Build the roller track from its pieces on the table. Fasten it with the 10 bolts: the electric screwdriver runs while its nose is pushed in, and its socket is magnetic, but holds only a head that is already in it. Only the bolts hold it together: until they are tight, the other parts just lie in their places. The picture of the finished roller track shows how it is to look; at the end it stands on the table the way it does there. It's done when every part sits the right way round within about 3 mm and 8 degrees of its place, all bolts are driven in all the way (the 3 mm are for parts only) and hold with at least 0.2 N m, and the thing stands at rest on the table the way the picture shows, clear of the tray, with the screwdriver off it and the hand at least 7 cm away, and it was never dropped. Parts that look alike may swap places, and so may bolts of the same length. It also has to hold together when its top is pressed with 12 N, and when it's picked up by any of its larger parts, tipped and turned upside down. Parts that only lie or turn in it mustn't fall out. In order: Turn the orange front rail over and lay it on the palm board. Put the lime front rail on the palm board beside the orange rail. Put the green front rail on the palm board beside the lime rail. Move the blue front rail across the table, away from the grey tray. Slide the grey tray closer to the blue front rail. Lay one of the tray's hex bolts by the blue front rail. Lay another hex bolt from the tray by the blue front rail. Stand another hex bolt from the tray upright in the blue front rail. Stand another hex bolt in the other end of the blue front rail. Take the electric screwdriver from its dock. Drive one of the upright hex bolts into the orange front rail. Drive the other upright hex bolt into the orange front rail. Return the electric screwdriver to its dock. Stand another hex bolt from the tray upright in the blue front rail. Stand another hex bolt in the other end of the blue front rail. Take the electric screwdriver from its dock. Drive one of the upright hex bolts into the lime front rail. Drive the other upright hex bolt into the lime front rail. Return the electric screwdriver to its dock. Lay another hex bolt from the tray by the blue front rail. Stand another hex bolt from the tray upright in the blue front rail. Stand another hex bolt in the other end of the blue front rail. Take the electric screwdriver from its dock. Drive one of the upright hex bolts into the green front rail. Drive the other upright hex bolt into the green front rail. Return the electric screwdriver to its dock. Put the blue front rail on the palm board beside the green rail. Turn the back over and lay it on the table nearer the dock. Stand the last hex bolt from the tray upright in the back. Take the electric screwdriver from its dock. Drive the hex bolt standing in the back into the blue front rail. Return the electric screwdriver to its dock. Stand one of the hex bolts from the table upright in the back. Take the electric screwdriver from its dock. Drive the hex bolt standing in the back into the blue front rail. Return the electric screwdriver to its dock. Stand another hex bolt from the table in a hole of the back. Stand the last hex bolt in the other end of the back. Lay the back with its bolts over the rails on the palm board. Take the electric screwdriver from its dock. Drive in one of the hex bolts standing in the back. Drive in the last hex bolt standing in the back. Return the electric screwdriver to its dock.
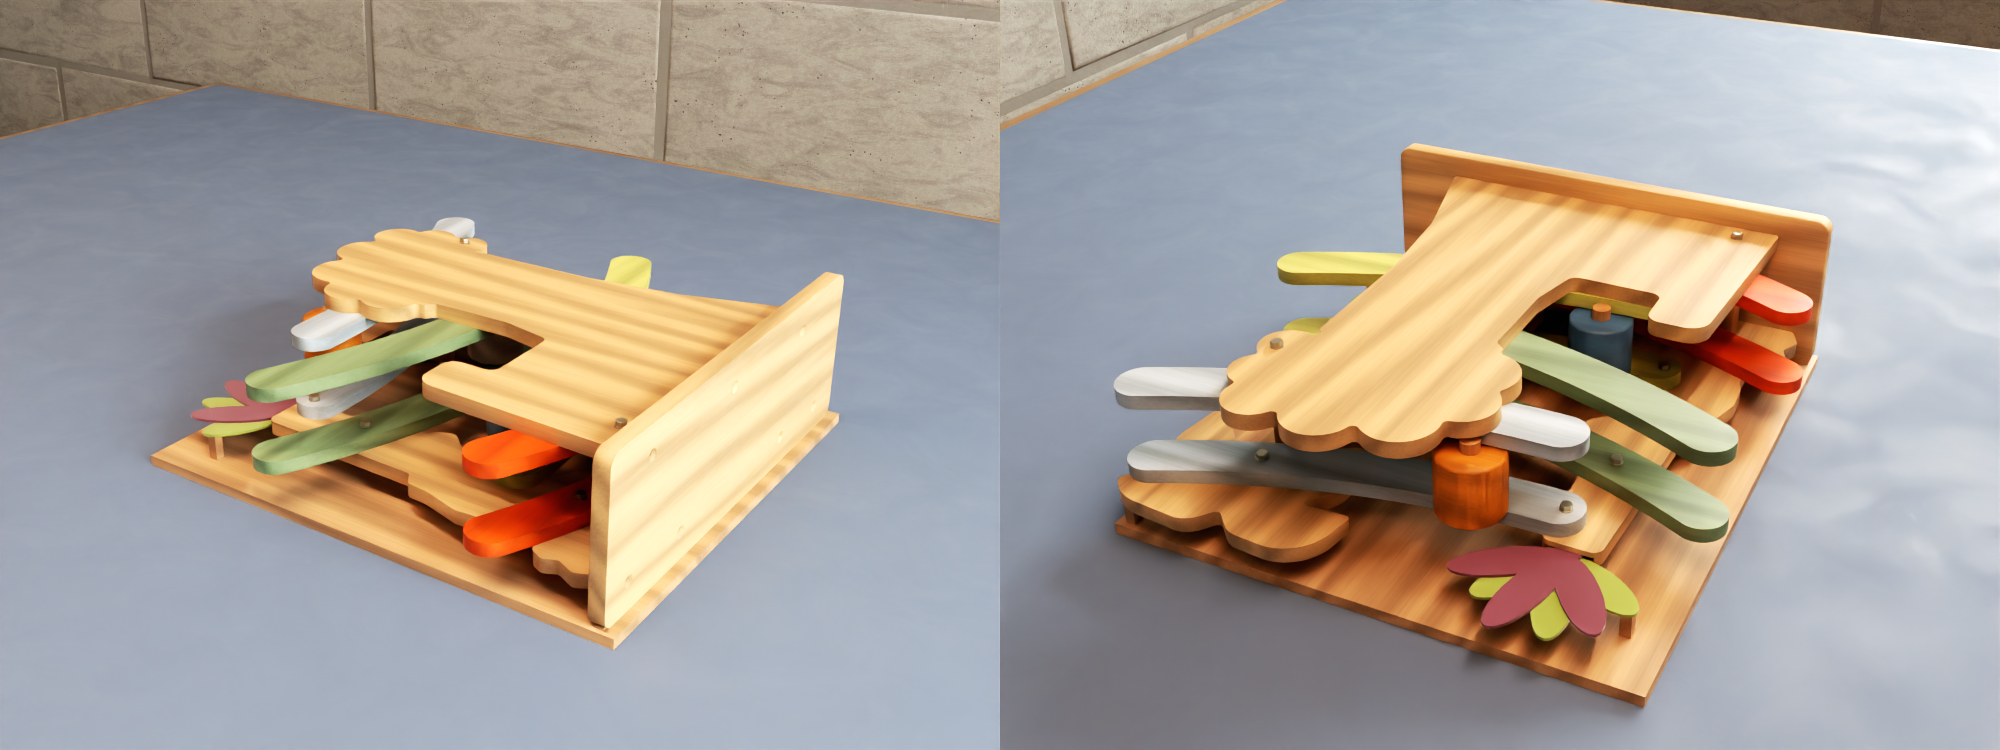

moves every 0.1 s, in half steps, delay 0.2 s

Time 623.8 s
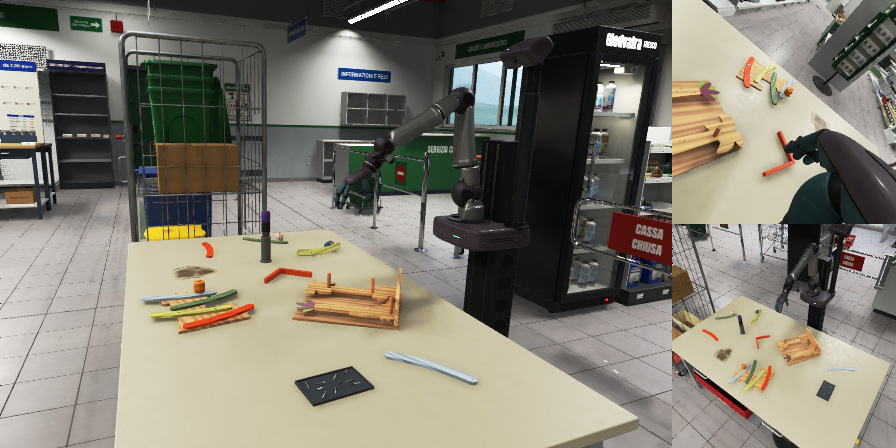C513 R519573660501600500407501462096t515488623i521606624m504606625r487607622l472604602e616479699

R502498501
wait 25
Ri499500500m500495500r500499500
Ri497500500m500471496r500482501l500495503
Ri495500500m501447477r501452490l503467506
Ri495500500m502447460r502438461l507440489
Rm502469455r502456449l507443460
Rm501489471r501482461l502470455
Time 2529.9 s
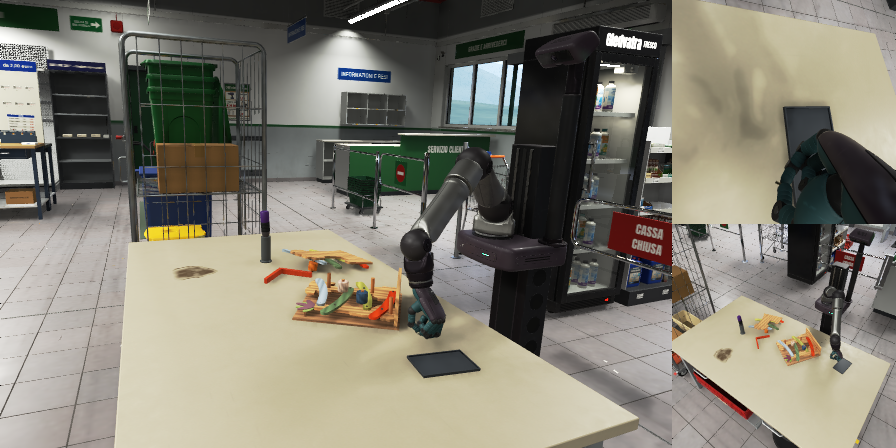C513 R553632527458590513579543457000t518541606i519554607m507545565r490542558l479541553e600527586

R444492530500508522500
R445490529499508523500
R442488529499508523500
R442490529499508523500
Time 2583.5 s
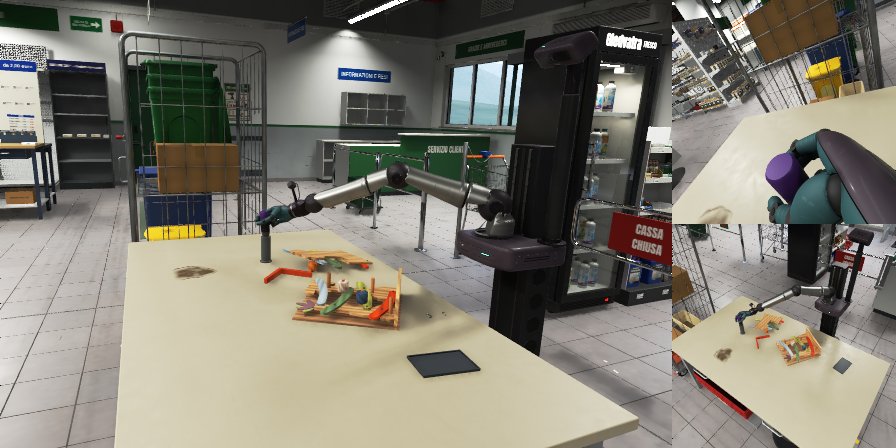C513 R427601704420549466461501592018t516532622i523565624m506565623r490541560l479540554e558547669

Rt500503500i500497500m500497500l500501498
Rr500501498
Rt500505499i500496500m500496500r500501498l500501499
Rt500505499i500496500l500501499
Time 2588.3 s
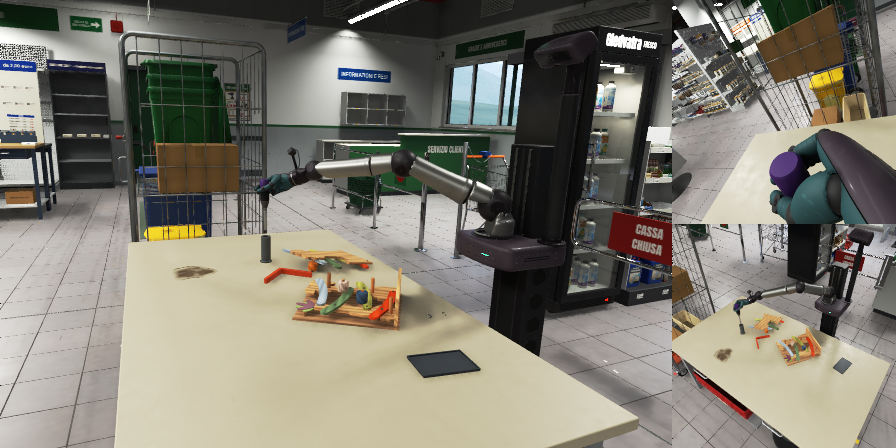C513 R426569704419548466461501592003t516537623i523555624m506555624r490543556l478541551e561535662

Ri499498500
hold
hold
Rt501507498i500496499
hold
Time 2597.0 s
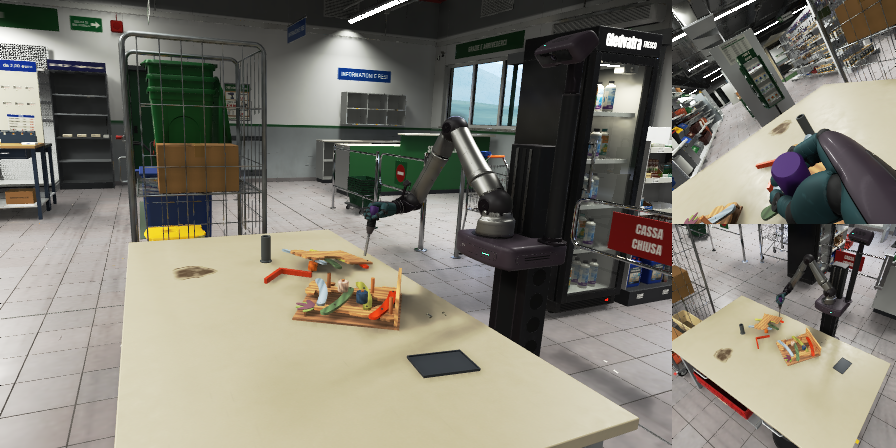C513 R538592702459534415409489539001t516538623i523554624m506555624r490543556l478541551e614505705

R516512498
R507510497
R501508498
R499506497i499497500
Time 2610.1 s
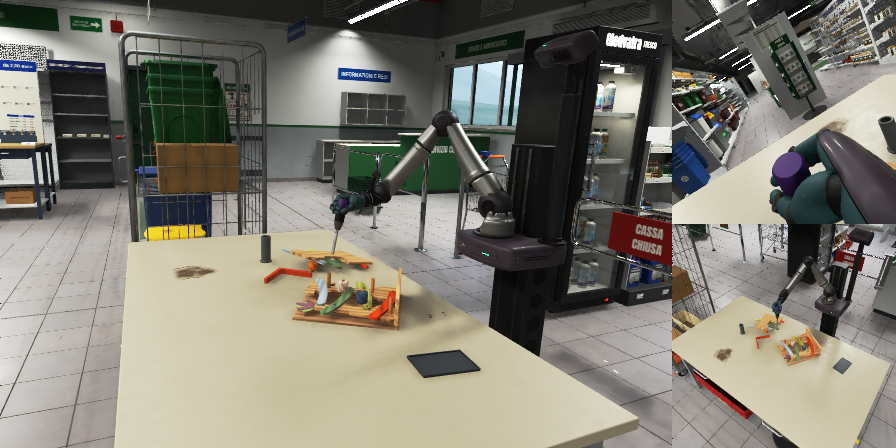C513 R504578654476535409403487521001t516538623i523554624m506554624r490543556l478541551e599500688

R463484378512480493500
R467492380513478492500
R470502382514476490500
R472514393515474488500
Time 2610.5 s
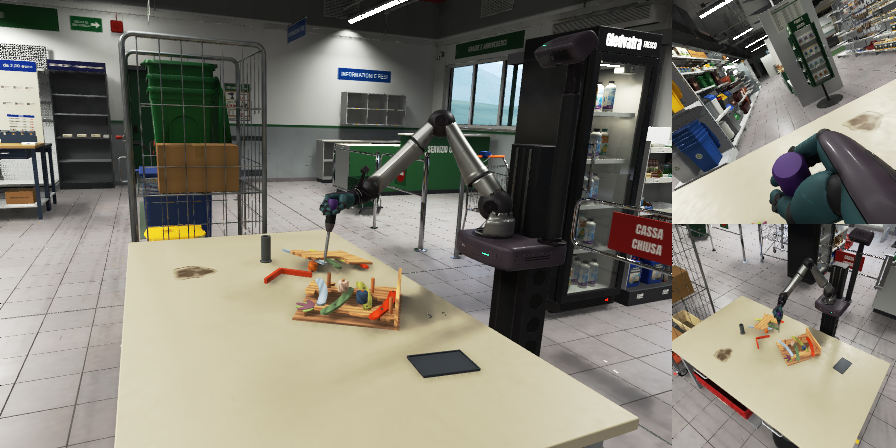C513 R497576633489541409401490507001t516538623i523554624m506554624r490543556l478541551e594500680

R476524405515476488500
R484530430514480490500
R490532450511484490500m500496498
R496530473
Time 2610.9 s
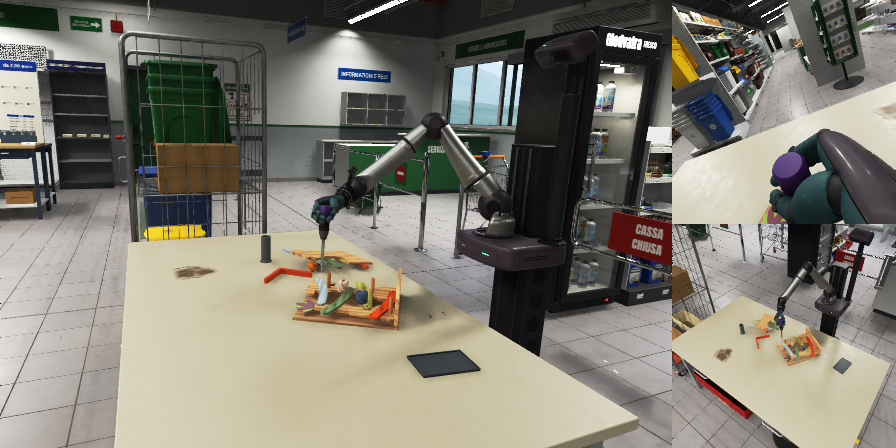C513 R493580616506549413400497492001t516538623i523554624m506554624r490543556l478541551e586504673

R500526486505494496500
R502520497
R502514497
hold
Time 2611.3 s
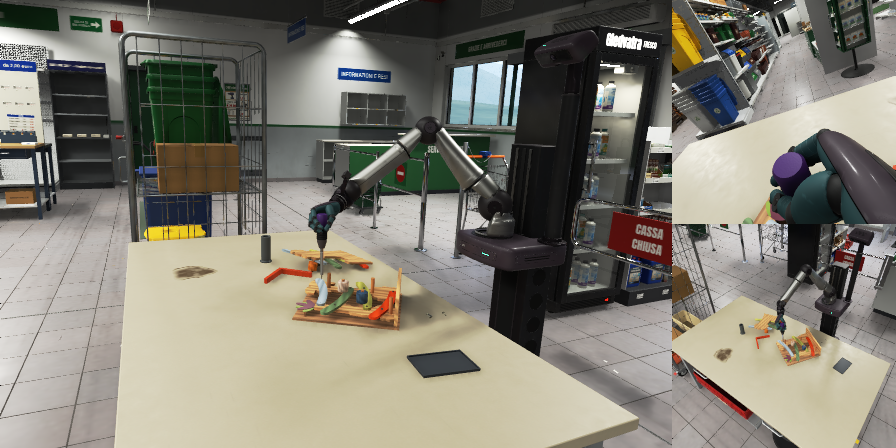C513 R492585612512551415401501487001t516538623i523554624m506554624r490543556l478541551e582507671

hold
R502498501
hold
hold
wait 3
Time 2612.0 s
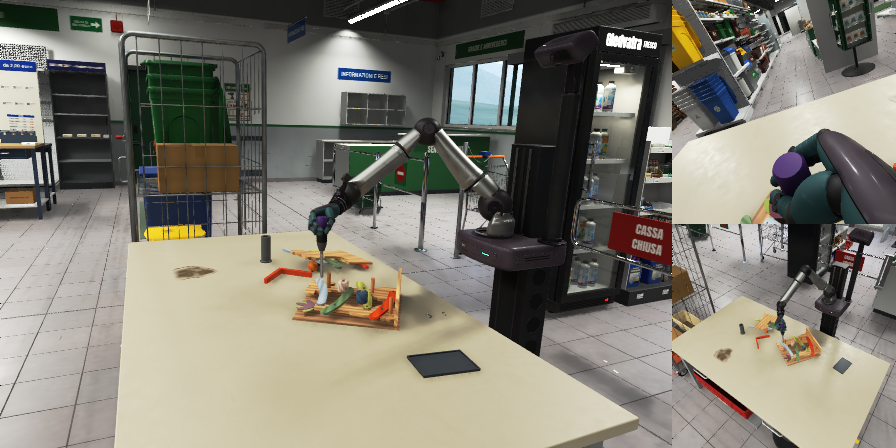C513 R492587612512551415401501487001t516538623i523554624m506554624r490543556l478541551e581508671

hold
hold
hold
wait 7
R504498501
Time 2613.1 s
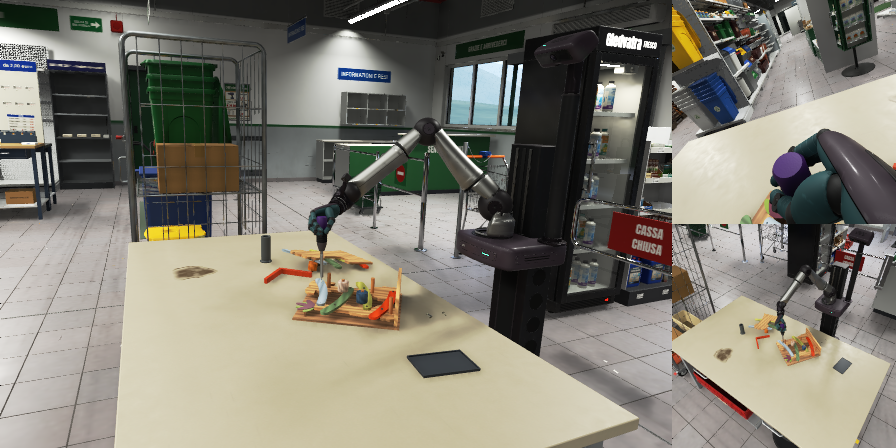C513 R492587612512551415401501487001t516538623i523554624m506554624r490543556l478541551e581508671

R509504501503500502500
R513510502507500504500
R512512503
hold
hold
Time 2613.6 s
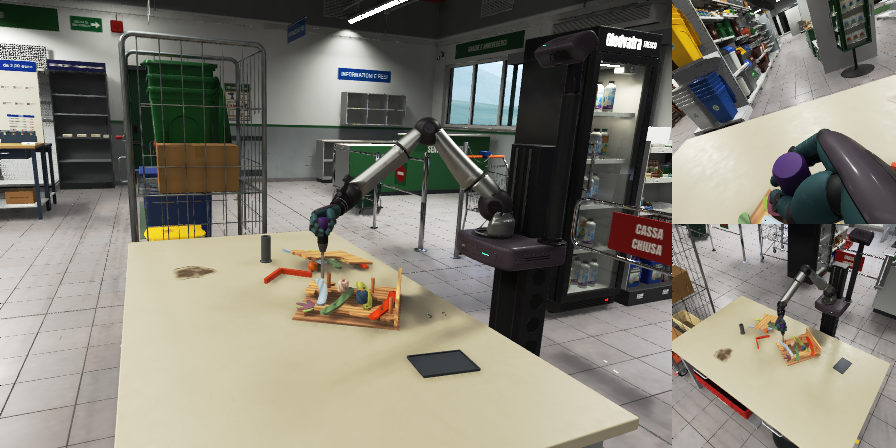C513 R493588612511553416401500487001t516538623i523554624m506554624r490543556l478541551e582507672

hold
hold
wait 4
R500498500
hold
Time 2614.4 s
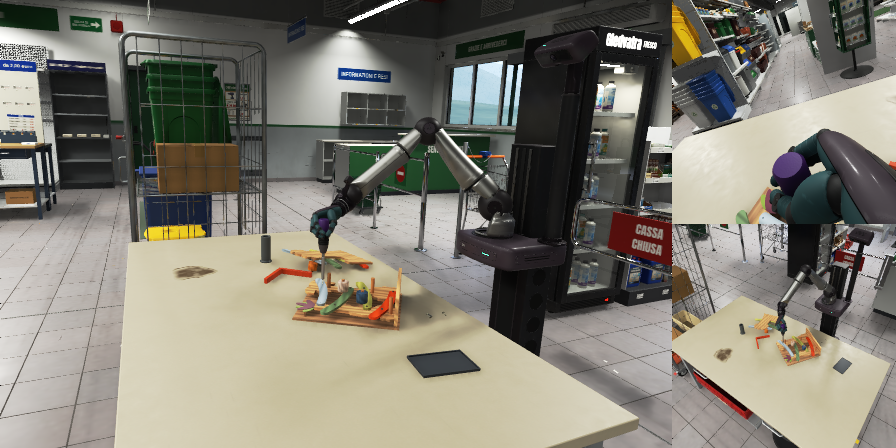C513 R494589613511554416401500487001t516538623i523554624m506554624r490543556l478541551e582507672

R498502499
R500506500
R500508500
hold
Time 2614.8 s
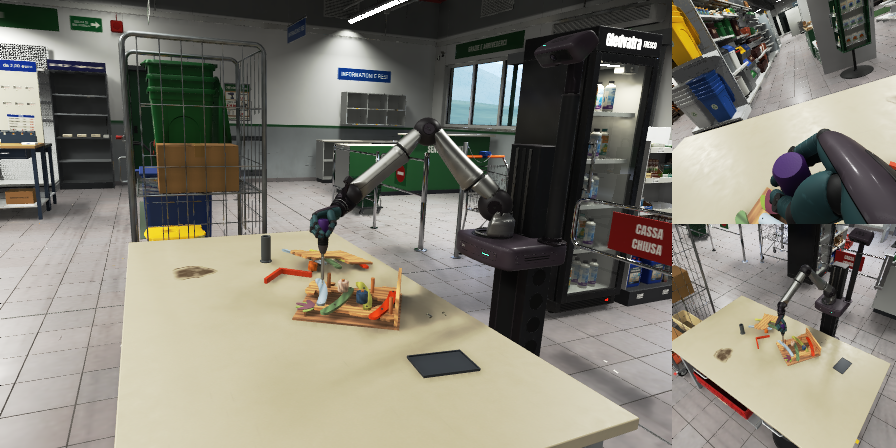C513 R493590613511554416401500487001t516538623i523554624m506554624r490543556l478541551e581508672

hold
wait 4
R502500501t500513496i499494498m499493497
R502504501t501519493i498491497m499491495
R502506501m499491495
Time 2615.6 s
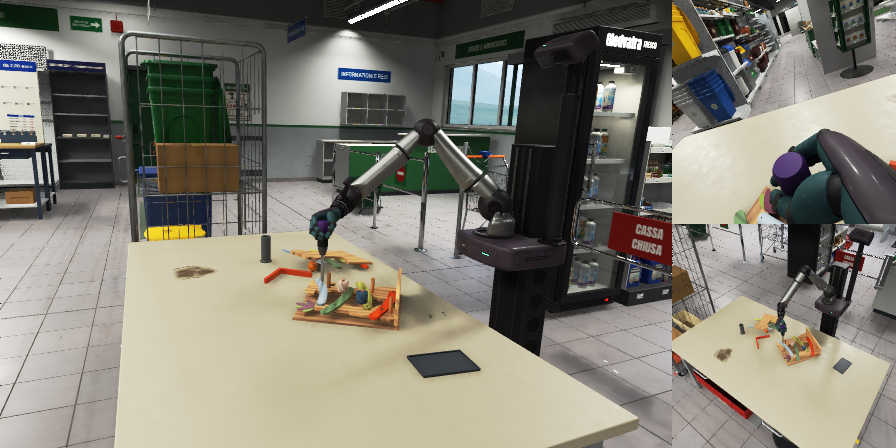C513 R493591613511554416401500487001t516539623i523554624m506554624r490543556l478541551e581508672

R502508501i498491497m499491495
R503508499t501518493
R503510499
R503510499
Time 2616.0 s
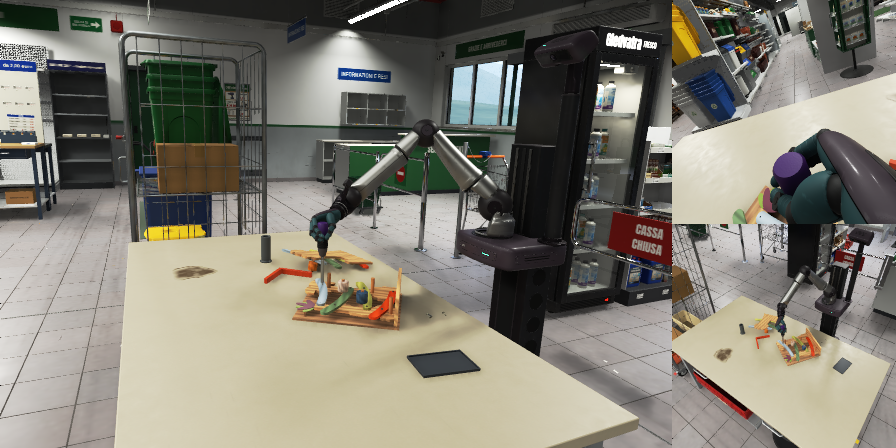C513 R493592613511554416401499487000t516539622i523554624m505554624r490543556l478541551e580509673

R502512501
hold
hold
R504504501500500500500t500518493m500491495
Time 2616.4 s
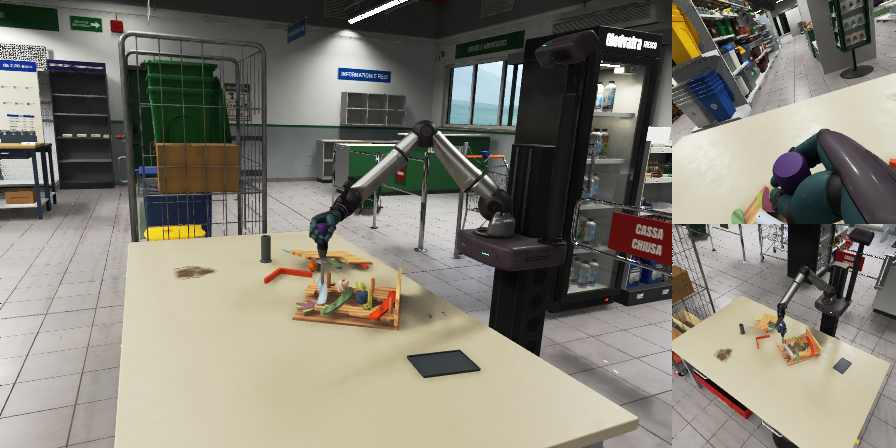C513 R493593612510554416401499487000t517539622i523554624m505553624r490543555l478541551e579510673

R504506501
hold
hold
hold
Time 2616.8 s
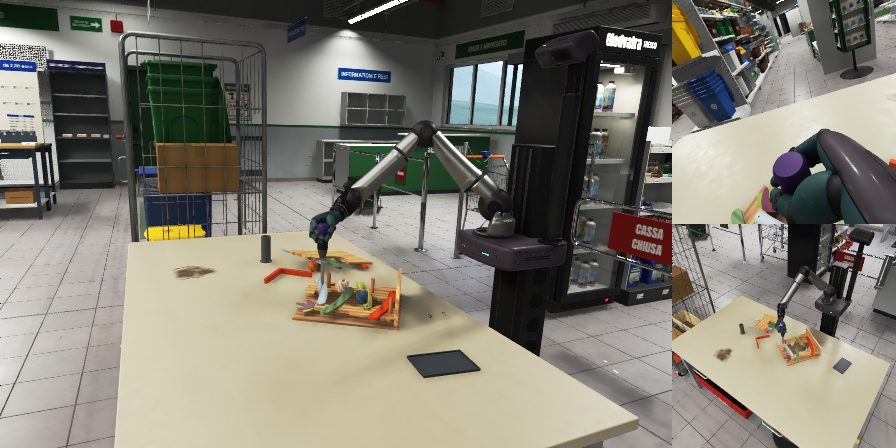C513 R493593612510554416401499487000t517539622i523554624m506553624r490543555l478541551e579510673

hold
Rt499518493
hold
hold
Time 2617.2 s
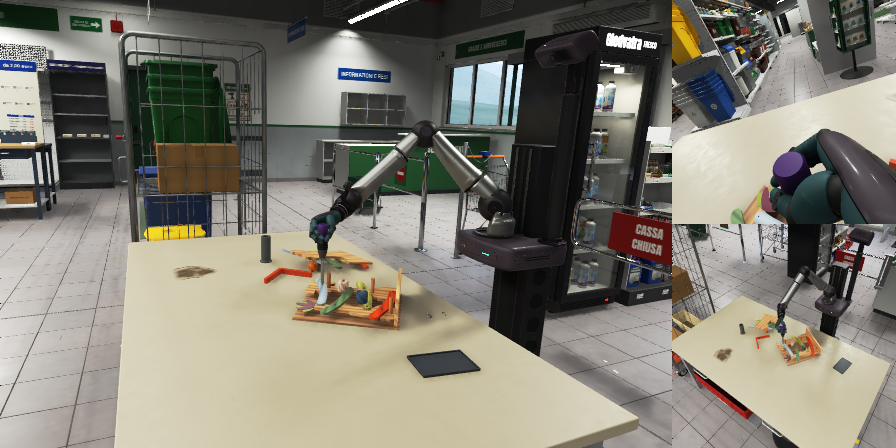C513 R493593612510554416401499487000t517539622i523554624m506553624r490543555l478541551e579510673

R503506499
hold
hold
R503506502
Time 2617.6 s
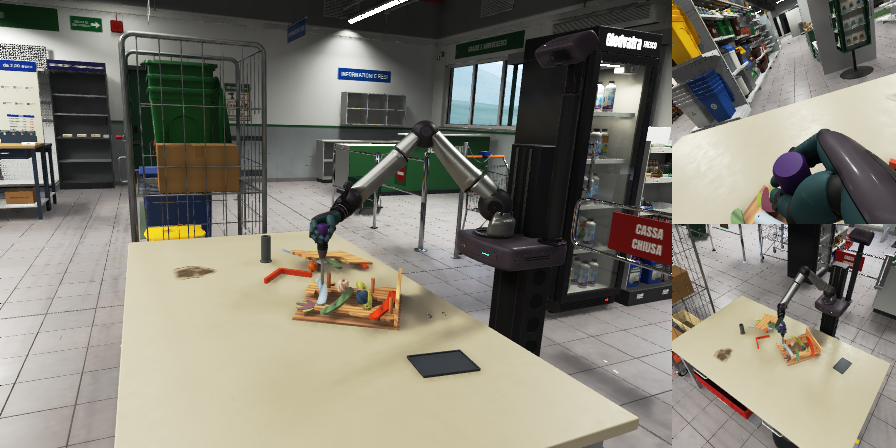C513 R493593612510554416401499487000t517539622i523554624m506553623r490543555l478541551e579510673

hold
R503506502i499491496
hold
R503506499
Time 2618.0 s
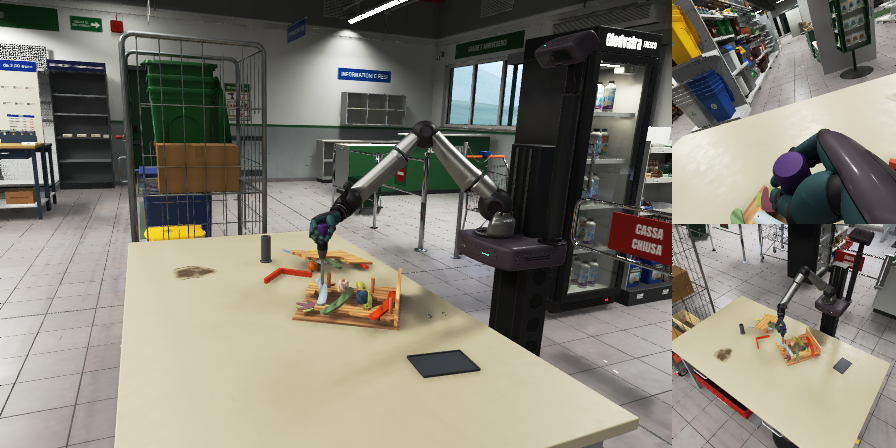C513 R493593613510554416401499487000t517539622i523553624m506553623r490543555l478541551e579510673

hold
R503506499t498518493i498493498
hold
hold
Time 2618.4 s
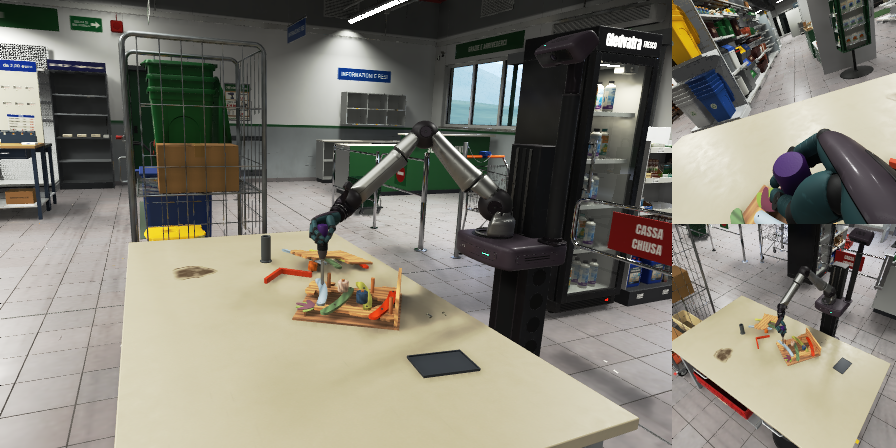C513 R493594612510554416401499487000t516539622i523552623m506553623r490543555l478541551e579510673

hold
R504506501i498491496
hold
hold
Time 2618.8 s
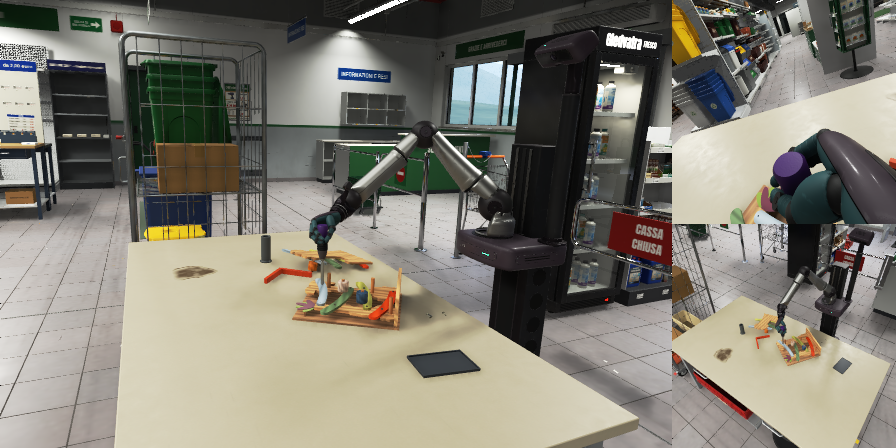C513 R493594612510554416401499487000t516539622i523553624m506553623r490543555l478541551e579510673

Ri499493497
R502506501i499493498
hold
hold
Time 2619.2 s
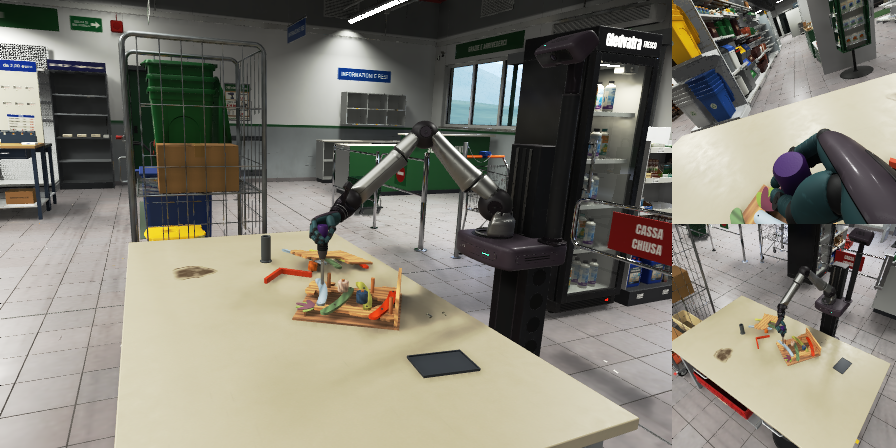C513 R493594613510554417401499487000t516539622i523552623m506553623r490543555l478541551e579510673

Ri498492497
R504506501
hold
hold
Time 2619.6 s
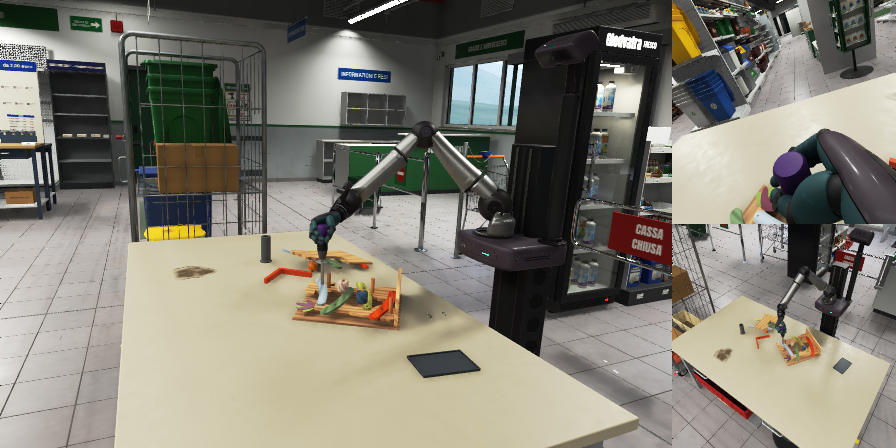C513 R493594613510554416401499487000t516539622i523553624m506553623r490543555l478541551e579511673

R503506499
hold
hold
hold
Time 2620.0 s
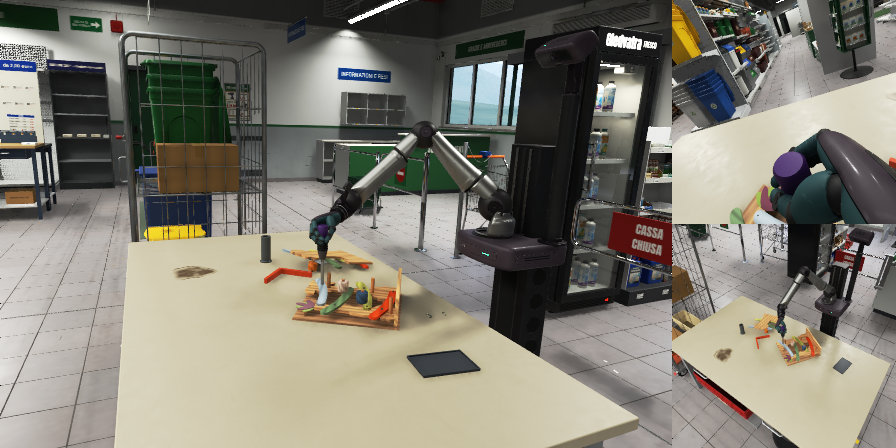C513 R493594612510554416401499487000t516539622i522553624m506553623r490543555l478541551e579511673

hold
R503506502t498518493
hold
hold
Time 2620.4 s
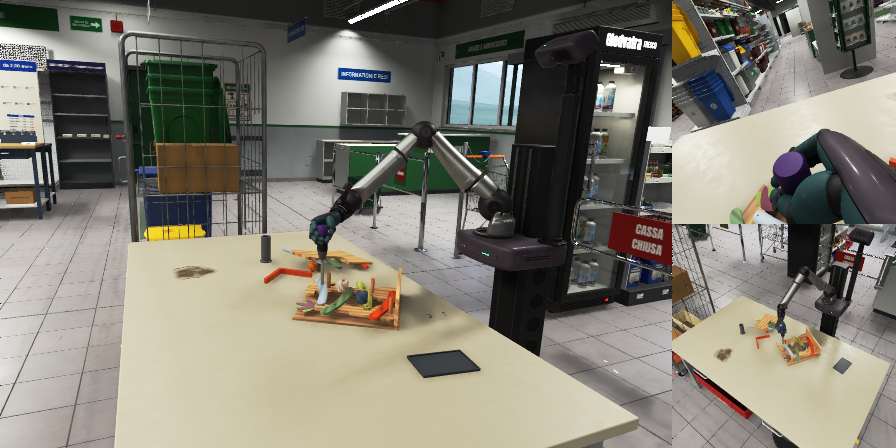C513 R493594612510554416401499487000t516539622i522553624m506553623r490543555l478541551e579511673

R503506499
hold
R503506499
Rt497518493
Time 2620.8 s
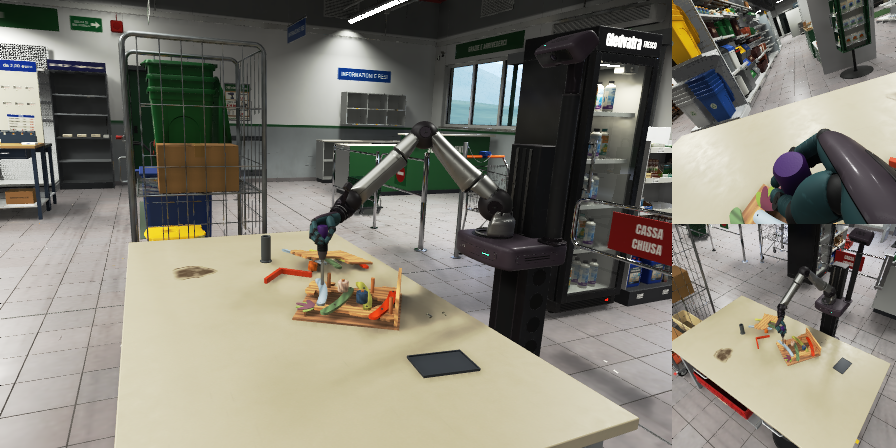C513 R493594613510554416401499487000t516539622i522553624m506553623r490543555l478541551e579511673

hold
hold
R504508501
hold
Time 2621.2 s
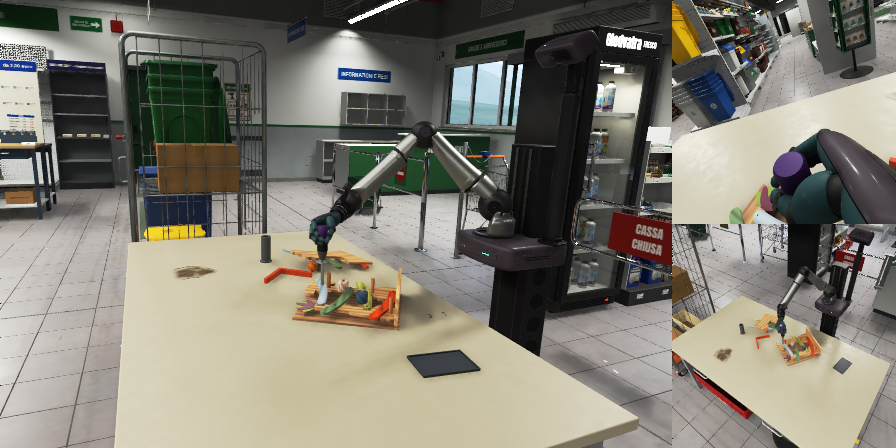C513 R493595612510554416401499487000t516539622i522553624m506553623r490544555l478541551e579511673

R502506501m500494496
hold
hold
hold
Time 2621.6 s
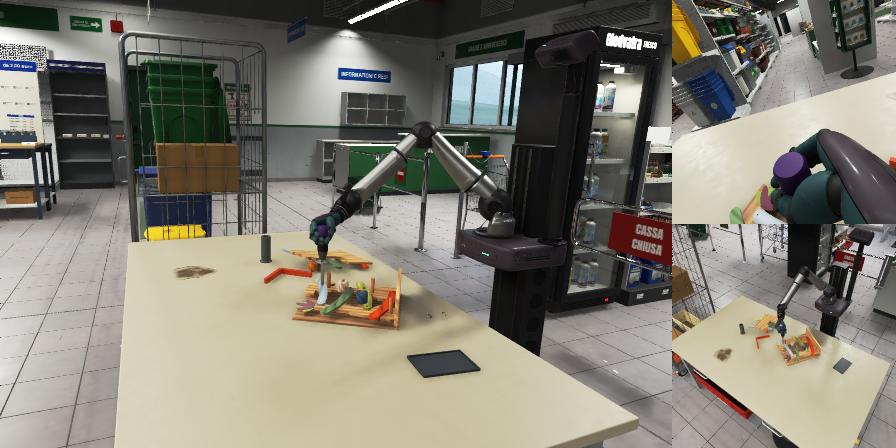C513 R493595613510554416401499487000t515539623i522552623m506551623r490544556l478541551e579511673

Rt499518492
hold
Rm499494497
Rt498518493
Rt498516494i499494498m499495497
R504502501t497513495i500495498m500496497
R504498501t497511496i500496499m500497498
R504496501t497510497i500497499
R504494501t497509498m500498499
R503492499i499498499
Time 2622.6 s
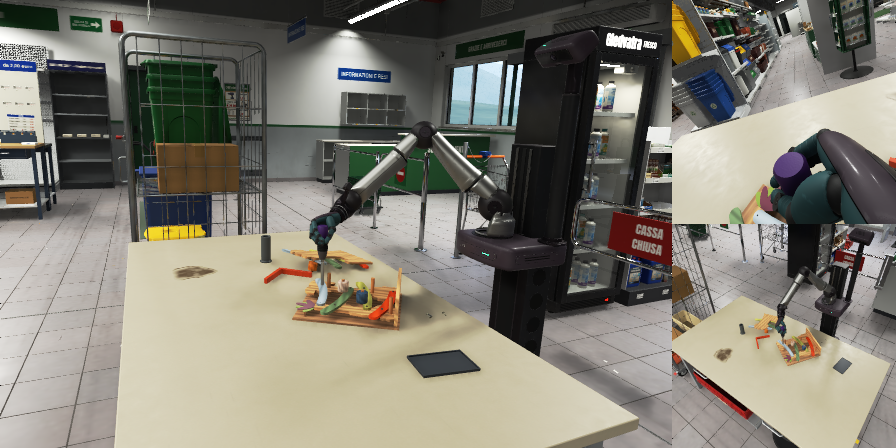C513 R493594613510554417401499487000t515539622i523553624m506552623r490544556l478541551e579510673

R503488499t497509497m500499499
R501486498t498509497
R503482499
R503482499
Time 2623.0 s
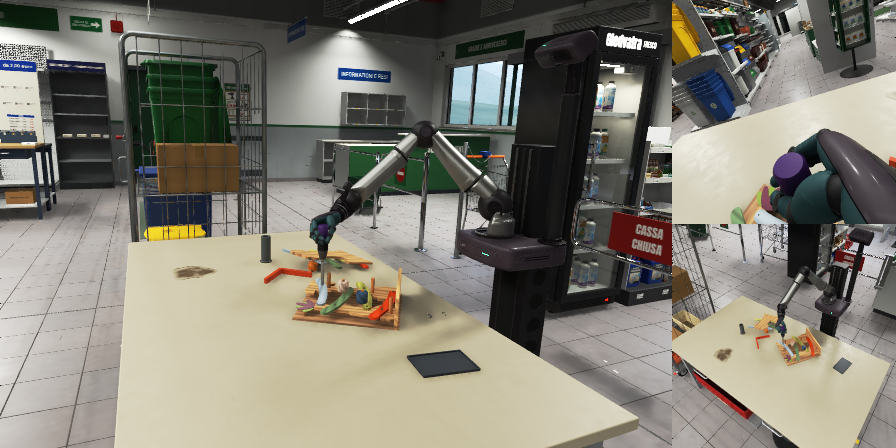C513 R493594612511554416401500487000t515538623i523554624m506553624r490544556l478541551e579510673

Rt498508497
R502490501
hold
hold
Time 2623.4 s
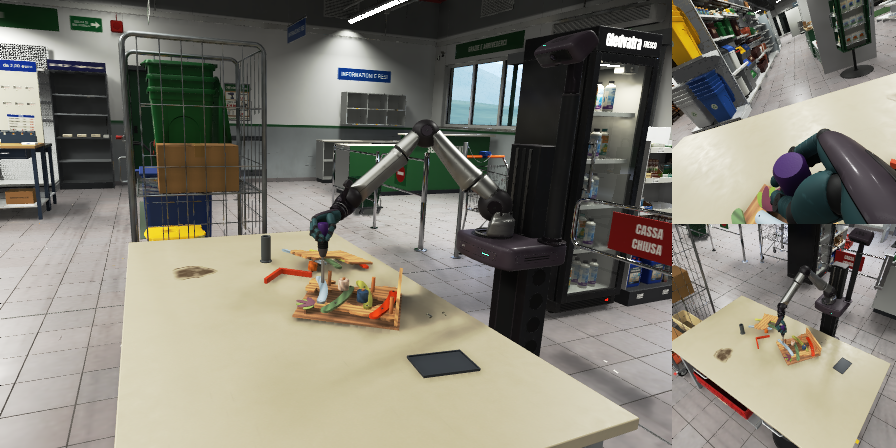C513 R493592612511554416401499487000t515538623i523554624m506553624r490544556l478541551e580509673

hold
Rt499508498
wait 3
R502498501
R502502501i500498500
R502504501
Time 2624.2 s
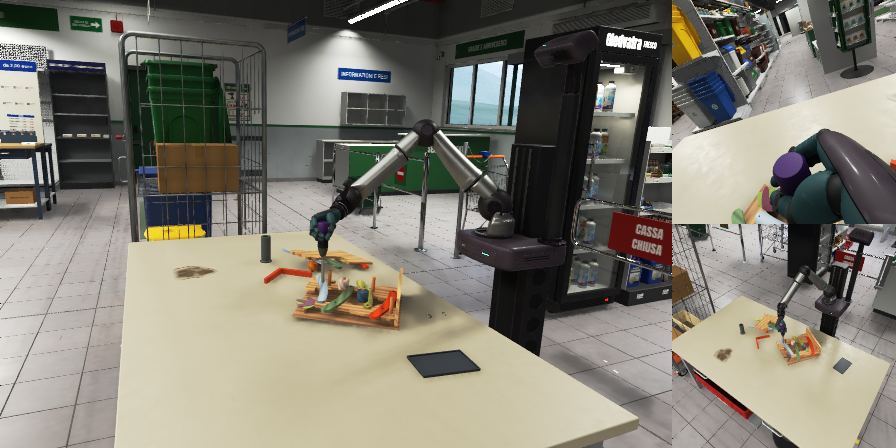C513 R493591612511553416401499487001t515538623i523554624m506553624r490544556l478541551e580509673

R502504501
R502504501i499496498
R504504501
R506498502t500509497i499497499
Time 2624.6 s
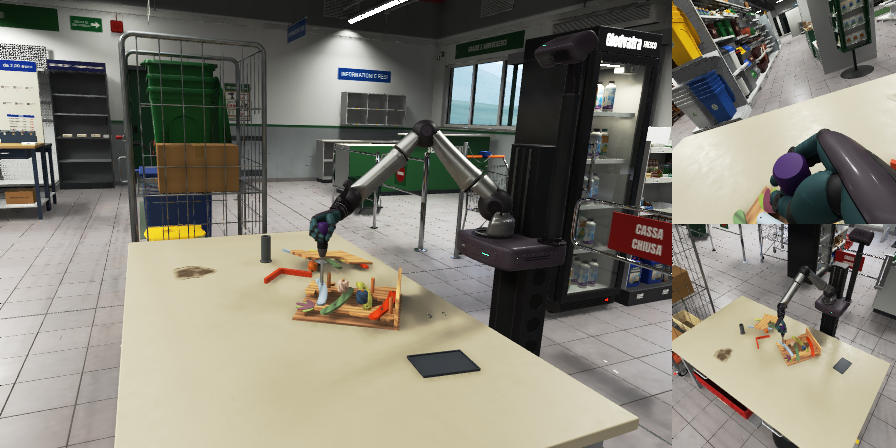C513 R493592612511553416401499487001t515538623i523555625m506553624r490544556l478541551e580510673

hold
hold
hold
hold
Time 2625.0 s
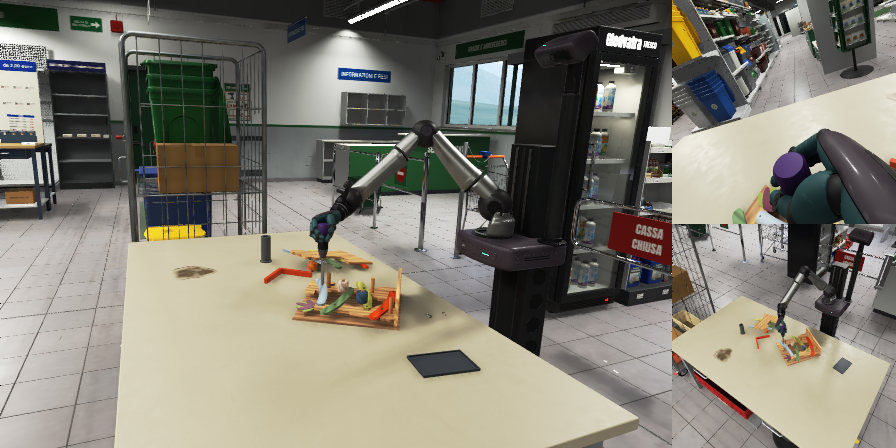C513 R493593612510554416401499487001t516538623i523555624m506553624r490544556l478541551e580509673

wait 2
Ri500496499
hold
R503498499
R504496498
hold
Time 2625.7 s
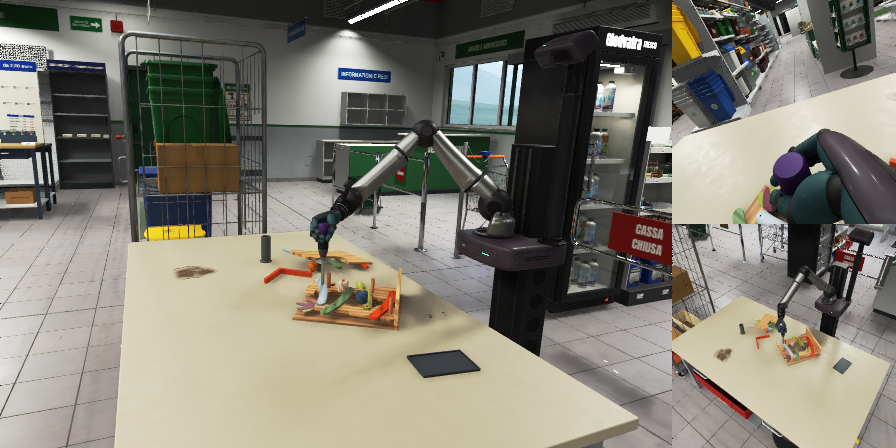C513 R493593612511554416401499487001t516538623i523554624m506553624r490544556l478541551e580509673

R502494497
Rm500499499
hold
hold
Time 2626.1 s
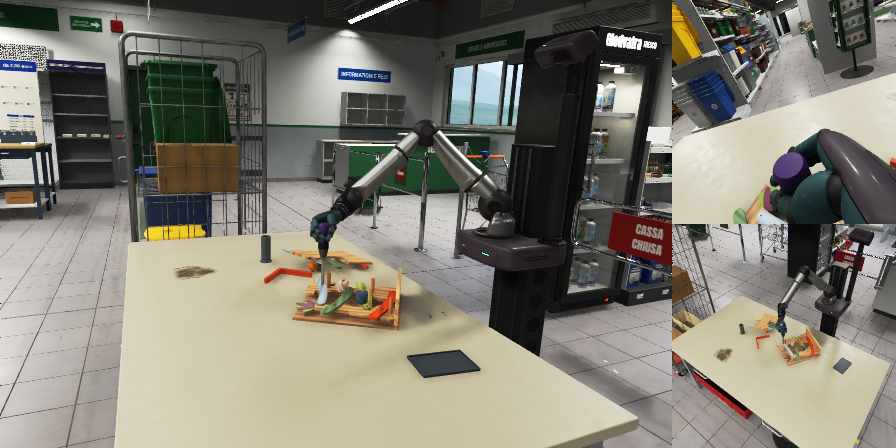C513 R493592612511554416401499487001t516538623i524554624m506553624r490544556l478541551e580509673

hold
hold
hold
R503498499
Rt500508497
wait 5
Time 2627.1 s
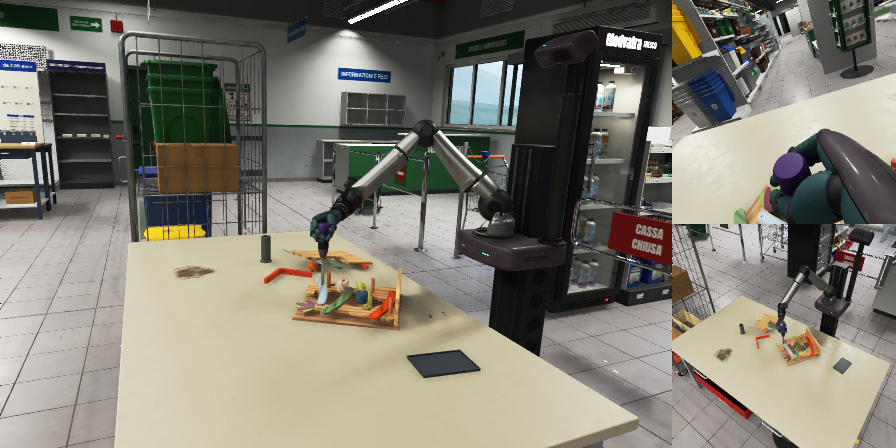C513 R493592612511554416401499487001t516538623i524554624m506554624r490544556l478541551e580509673

hold
Rm499499500
hold
hold
Rm500498499
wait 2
Ri499496498
hold
Rt501508497
hold
Rt500508498i499498500
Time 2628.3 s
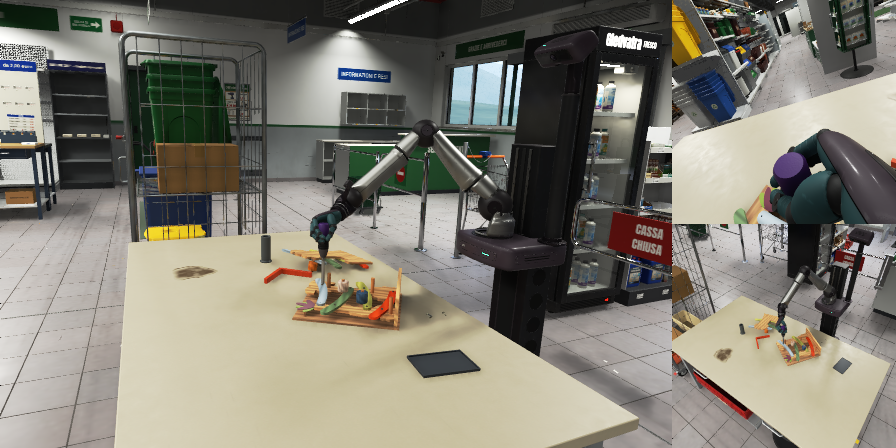C513 R493592612511554416401499487000t516539623i523553623m506553624r490544556l478541551e580509673

hold
hold
Ri499496498
hold
